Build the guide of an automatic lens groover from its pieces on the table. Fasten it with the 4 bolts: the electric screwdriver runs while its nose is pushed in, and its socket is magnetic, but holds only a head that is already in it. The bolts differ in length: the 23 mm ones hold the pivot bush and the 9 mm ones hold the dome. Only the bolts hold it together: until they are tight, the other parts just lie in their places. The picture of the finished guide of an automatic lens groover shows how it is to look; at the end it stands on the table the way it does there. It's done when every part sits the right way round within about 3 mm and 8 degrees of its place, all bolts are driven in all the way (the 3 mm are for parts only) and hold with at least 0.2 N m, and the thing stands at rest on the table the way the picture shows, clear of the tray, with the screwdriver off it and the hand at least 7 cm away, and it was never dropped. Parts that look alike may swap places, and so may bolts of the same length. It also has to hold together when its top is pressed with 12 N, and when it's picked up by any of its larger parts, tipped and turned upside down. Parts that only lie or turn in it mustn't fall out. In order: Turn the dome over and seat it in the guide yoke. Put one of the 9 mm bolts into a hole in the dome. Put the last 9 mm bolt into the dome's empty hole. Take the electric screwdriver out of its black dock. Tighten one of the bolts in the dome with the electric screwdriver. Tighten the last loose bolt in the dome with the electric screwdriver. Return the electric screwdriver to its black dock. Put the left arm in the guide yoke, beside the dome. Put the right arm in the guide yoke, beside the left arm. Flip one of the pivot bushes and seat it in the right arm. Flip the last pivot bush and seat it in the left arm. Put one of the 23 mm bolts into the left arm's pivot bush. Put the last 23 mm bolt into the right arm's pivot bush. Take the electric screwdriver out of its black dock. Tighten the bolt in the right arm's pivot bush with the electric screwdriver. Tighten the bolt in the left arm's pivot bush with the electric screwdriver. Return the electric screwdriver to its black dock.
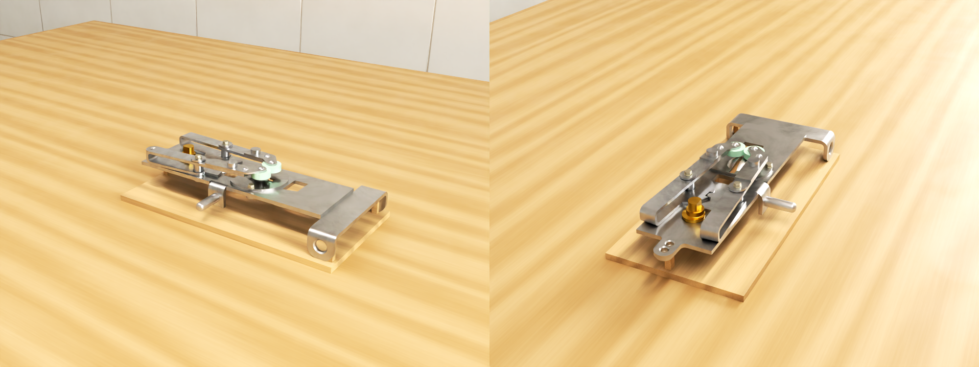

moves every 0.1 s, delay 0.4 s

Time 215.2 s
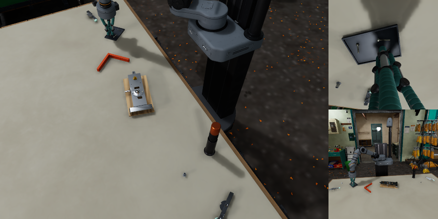C555 R415753575493599511509512401013e458637554

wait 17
R500501500
R500503500e501503503
R500504501
R500504501
R500500500
hold
hold
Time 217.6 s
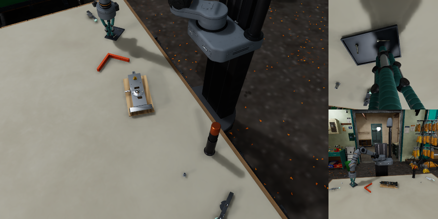C555 R415754575493599512509512401013e458638554

hold
hold
hold
hold
